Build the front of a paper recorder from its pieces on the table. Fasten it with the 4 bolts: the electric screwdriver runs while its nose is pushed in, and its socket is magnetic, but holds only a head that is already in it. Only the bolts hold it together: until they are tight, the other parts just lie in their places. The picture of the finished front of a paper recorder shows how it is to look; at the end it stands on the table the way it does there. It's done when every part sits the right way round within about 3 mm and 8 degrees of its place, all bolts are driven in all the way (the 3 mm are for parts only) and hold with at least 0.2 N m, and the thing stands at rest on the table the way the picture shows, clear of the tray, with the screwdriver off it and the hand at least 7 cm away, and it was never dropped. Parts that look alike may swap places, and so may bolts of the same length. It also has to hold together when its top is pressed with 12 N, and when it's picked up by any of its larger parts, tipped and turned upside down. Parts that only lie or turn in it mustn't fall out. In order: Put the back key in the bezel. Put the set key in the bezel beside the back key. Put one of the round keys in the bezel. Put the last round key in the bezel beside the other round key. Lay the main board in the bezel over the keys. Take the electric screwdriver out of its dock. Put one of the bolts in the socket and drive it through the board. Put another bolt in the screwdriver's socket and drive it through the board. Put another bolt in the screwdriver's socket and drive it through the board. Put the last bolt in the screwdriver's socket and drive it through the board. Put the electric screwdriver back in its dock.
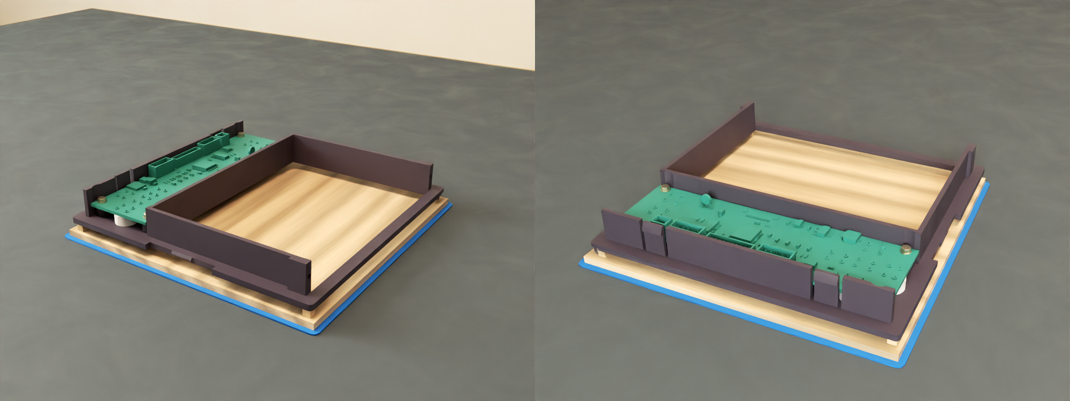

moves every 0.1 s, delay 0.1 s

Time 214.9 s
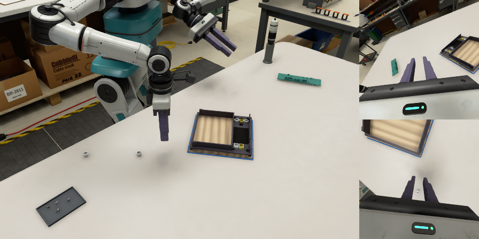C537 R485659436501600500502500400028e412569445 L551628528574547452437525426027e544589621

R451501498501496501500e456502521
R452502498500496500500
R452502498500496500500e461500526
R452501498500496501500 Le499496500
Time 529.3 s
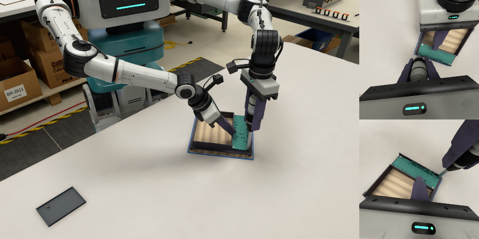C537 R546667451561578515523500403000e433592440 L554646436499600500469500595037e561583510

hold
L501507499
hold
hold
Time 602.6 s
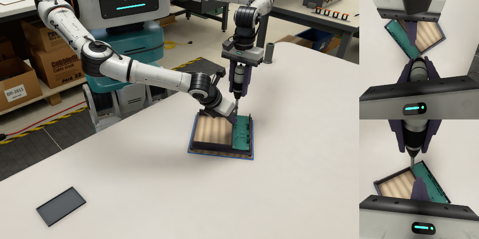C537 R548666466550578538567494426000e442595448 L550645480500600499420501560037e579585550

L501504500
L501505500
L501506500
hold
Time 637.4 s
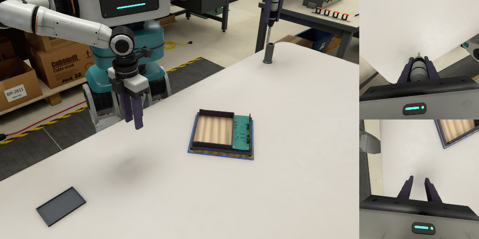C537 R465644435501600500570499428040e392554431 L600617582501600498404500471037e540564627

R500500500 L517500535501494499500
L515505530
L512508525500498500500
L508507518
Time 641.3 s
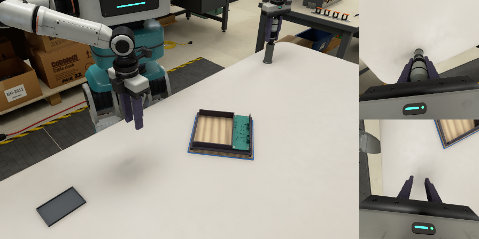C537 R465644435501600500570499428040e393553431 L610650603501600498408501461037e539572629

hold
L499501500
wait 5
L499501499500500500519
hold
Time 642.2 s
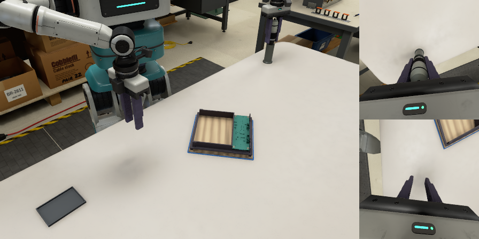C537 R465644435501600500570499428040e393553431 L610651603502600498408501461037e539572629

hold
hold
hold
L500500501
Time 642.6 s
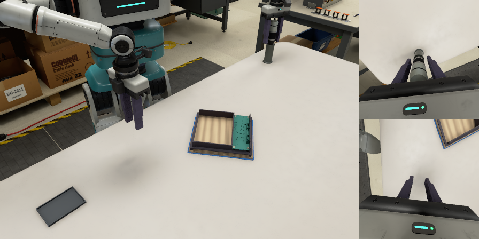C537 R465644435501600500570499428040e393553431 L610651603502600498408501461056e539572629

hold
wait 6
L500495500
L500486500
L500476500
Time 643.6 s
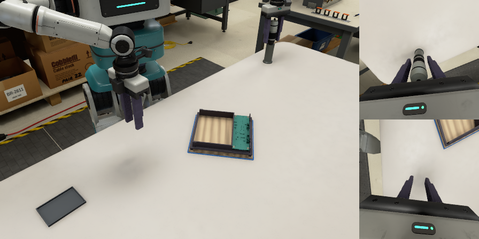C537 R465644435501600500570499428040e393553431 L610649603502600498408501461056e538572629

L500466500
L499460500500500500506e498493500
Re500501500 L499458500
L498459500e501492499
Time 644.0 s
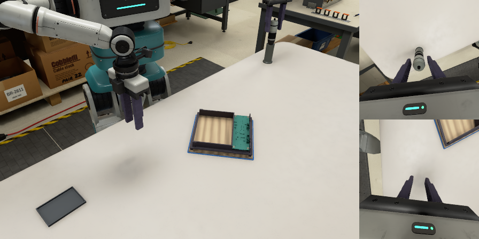C537 R465645435501600500570499428040e393554431 L609634603502600498408501461056e537568629

L499463501
L499472501
L500479501
L500488500
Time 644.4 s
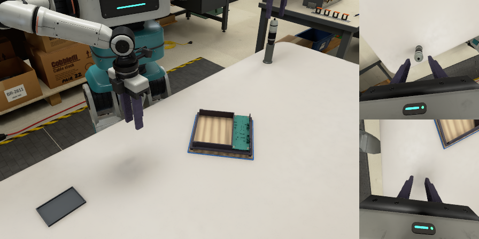C537 R465644435501600500570499428040e393554431 L609619603502600498408501461062e537565629

L500495500
hold
hold
hold
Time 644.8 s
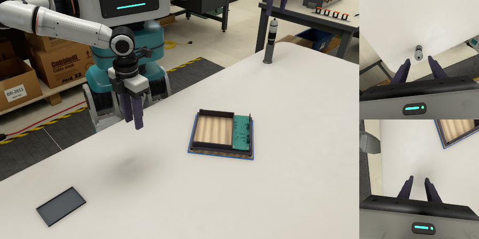C537 R465644435501600500570499428040e393554431 L609617604502600498408501461062e538564629

hold
hold
hold
hold
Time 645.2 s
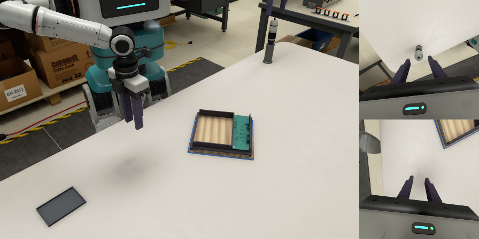C537 R465644435501600500570499428040e393554431 L609617604502600498408501461062e538564629

hold
hold
hold
hold
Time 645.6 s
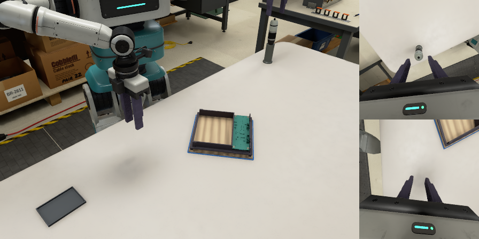C537 R465644435501600500570499428040e393554431 L609617604502600498408501461062e538564629

done
